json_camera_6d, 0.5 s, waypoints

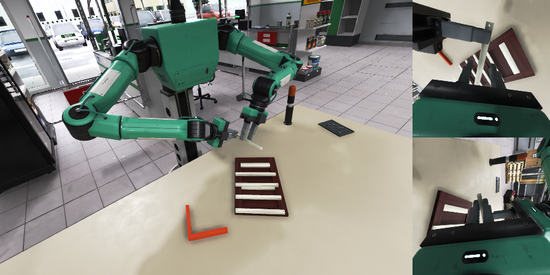R 119 -15 864, 76 5 65, 29 -92 -27, 9. L 165 0 824, -28 92 27, 76 4 65, 37. Base. Camera 643, -11 -83 -55
{"right": {"position": [0.119, -0.015, 0.864], "rotation": [-0.581, -0.392, 0.713, 0.289, -0.919, -0.269], "gripper": 0.009}, "left": {"position": [0.165, 0.000, 0.824], "rotation": [-0.592, -0.387, 0.707, 0.757, 0.036, 0.653], "gripper": 0.037}, "base": [0.000, 0.000, 0.000]}

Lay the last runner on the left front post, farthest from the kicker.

{"right": {"position": [0.119, -0.015, 0.864], "rotation": [-0.581, -0.392, 0.713, 0.289, -0.919, -0.269], "gripper": 0.000}, "left": {"position": [0.164, 0.000, 0.823], "rotation": [-0.592, -0.390, 0.705, 0.753, 0.046, 0.657], "gripper": 0.000}, "base": [0.000, 0.000, 0.000]}
